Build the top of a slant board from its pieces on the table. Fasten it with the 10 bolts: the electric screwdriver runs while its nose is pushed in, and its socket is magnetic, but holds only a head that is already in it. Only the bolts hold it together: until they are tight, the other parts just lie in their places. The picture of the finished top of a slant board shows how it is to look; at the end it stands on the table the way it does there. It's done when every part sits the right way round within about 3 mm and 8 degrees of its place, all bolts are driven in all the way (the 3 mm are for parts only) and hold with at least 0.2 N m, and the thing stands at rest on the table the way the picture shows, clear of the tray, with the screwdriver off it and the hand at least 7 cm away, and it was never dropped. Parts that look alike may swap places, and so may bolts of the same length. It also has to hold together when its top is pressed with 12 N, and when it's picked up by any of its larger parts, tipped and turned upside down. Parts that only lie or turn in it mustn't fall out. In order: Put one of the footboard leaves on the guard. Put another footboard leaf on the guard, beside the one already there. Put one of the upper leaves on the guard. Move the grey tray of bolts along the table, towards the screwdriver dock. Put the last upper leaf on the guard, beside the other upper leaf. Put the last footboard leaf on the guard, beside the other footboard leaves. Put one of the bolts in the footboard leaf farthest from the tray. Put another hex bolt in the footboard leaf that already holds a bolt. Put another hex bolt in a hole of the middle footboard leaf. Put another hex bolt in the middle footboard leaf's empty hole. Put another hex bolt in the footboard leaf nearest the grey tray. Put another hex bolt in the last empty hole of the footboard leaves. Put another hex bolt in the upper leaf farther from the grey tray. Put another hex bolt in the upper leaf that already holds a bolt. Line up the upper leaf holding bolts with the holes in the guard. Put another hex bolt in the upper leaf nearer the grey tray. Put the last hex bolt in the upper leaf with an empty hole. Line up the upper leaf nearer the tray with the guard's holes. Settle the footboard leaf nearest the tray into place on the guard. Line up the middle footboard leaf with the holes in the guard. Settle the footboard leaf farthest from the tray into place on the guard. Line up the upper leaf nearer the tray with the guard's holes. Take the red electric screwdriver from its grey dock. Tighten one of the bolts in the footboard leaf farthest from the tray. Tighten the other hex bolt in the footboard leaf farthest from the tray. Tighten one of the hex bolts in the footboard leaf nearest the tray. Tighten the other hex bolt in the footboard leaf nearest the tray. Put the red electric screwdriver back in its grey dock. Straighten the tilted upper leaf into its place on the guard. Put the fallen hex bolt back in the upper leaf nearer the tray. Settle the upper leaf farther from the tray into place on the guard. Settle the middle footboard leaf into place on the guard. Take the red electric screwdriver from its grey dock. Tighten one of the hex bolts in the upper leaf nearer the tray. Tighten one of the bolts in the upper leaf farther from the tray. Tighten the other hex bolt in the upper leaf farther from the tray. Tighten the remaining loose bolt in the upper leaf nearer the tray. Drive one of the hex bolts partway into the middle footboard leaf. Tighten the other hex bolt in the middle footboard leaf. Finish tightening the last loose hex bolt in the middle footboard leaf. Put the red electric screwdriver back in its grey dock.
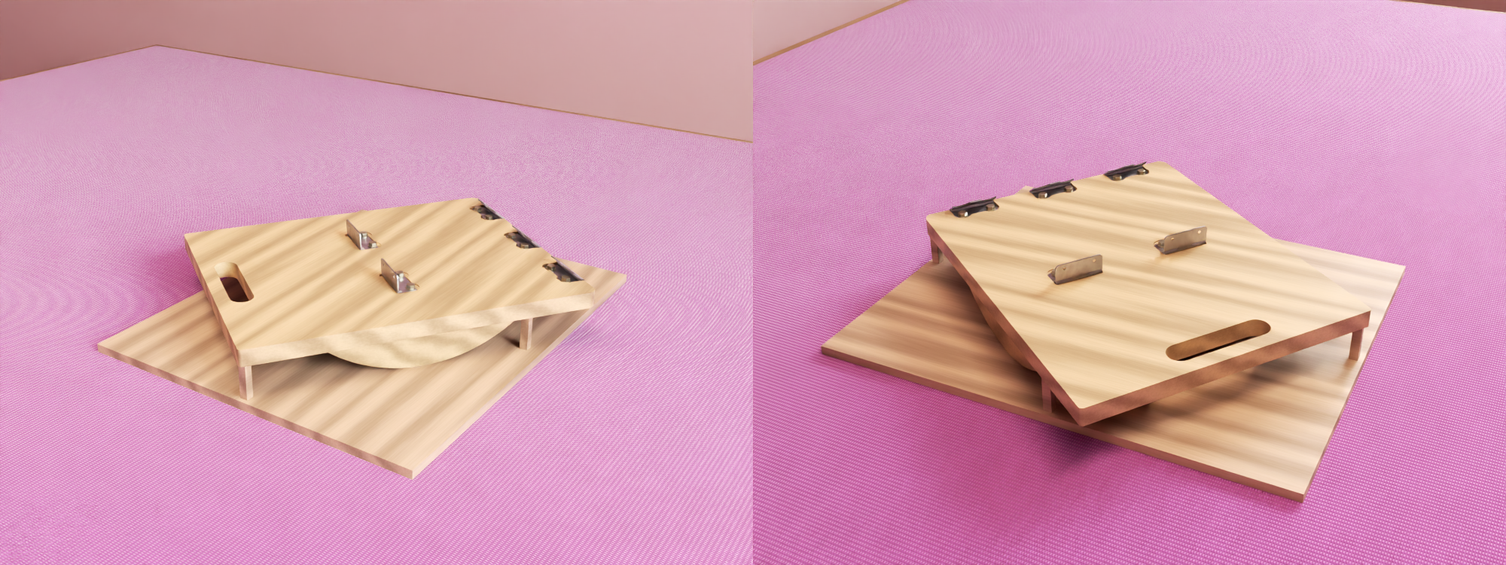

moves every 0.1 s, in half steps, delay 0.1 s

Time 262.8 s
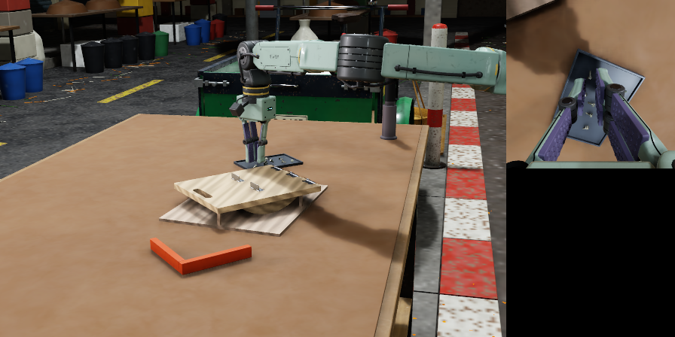C516 R498612666500600500425500566012e550545592

R499514499
R500514500
R500512500
hold
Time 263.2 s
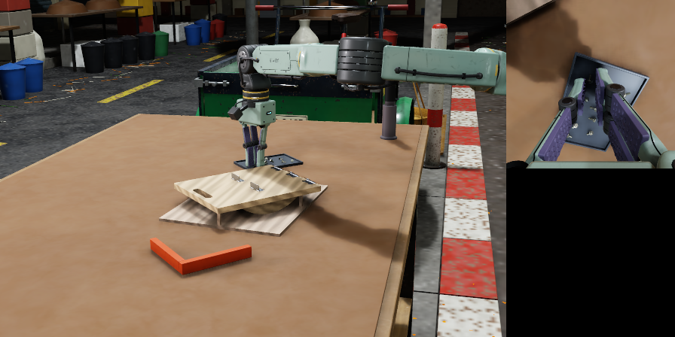C516 R498615665500600500429500570012e550546592

hold
R500500500500500500494
hold
hold
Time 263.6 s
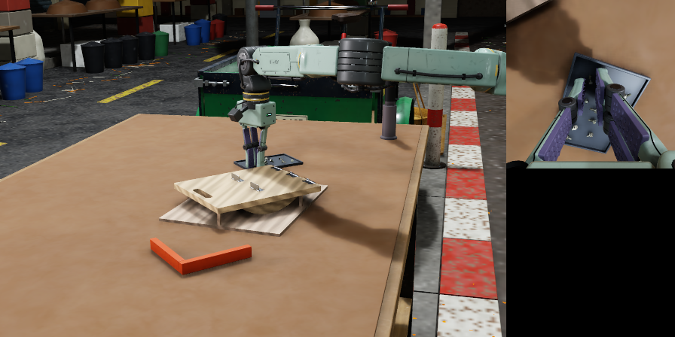C516 R498615665500600500429500570012e550546592

hold
hold
R500500500500500500497
hold
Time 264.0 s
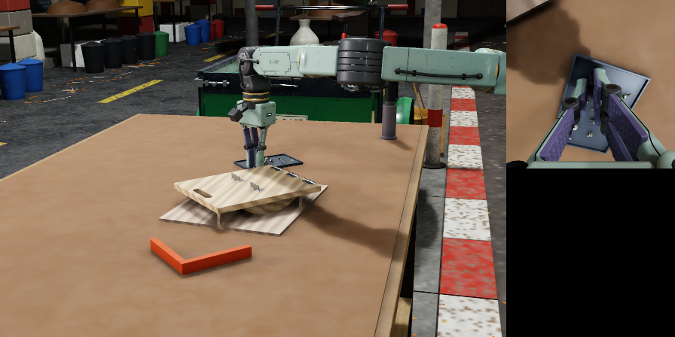C516 R498615665500600500429500570007e550546592

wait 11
R500498500
R500480497
R499456493
R496434479500502500500e506474483
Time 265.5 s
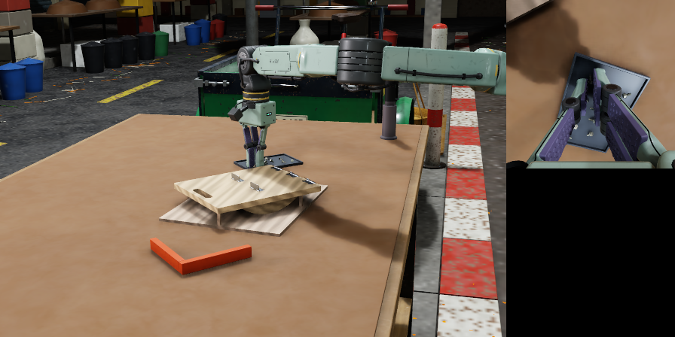C516 R498614665500600500429500570006e550546592

R492426460500506500500
R487446435500512500500
R480470413500516500500
R477490399499518499500
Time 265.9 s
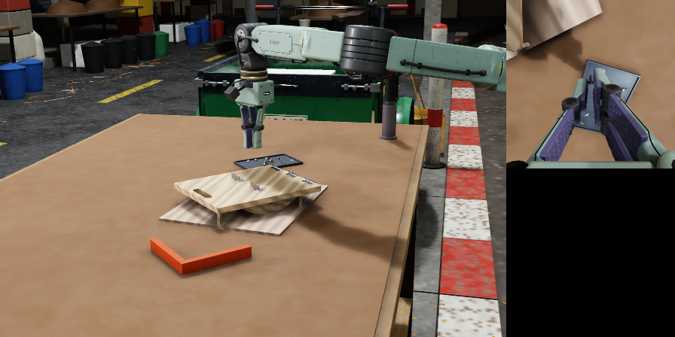C516 R496601657499600500432500573006e552540586

R480498396499518499500
R482504398500520500500
R481508406500518500500
R485516433499512499500
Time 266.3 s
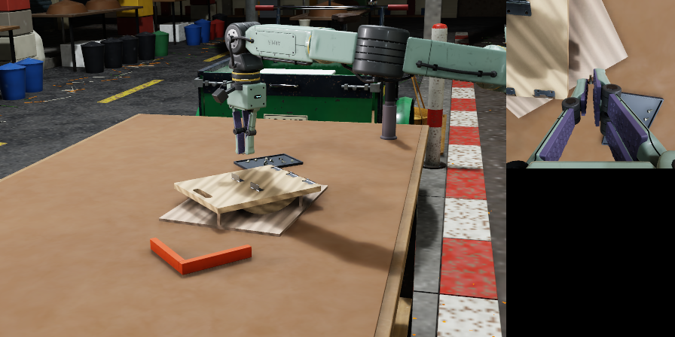C516 R492599636499600500443500582006e556539572

R491524462499506499500
R496518487
R499508496
hold
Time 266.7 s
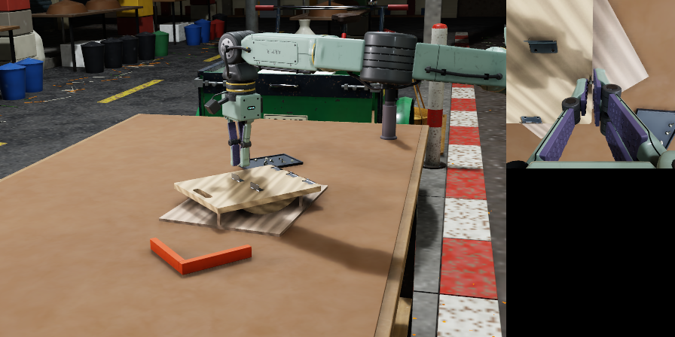C516 R489603626500600500448500585006e557541567

hold
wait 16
R500502500
R500508500
R500514500
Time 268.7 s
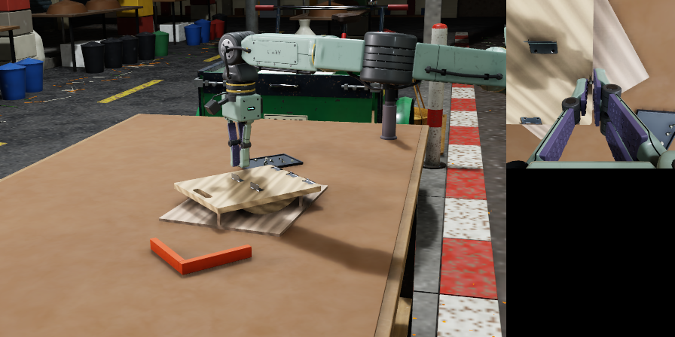C516 R489603626500600499448500585006e557541567

R500512500
R500508500
hold
R500502500500502500512
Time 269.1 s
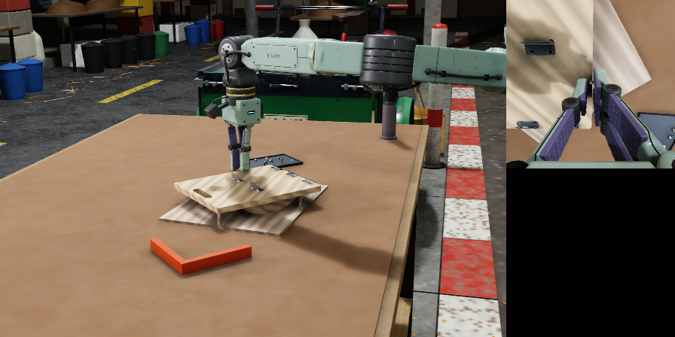C516 R489606626500600500448500585006e557543566

hold
hold
hold
R500502497500500503500
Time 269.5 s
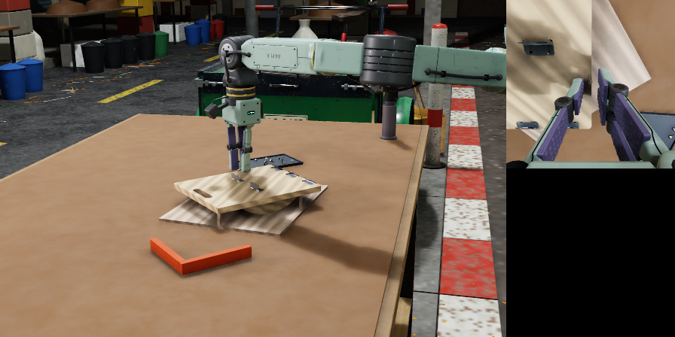C516 R489606626500600500448500586018e557543567

R494500494496500510500
R492498491490500515500
R490496493487498518500
R493494496487500521500
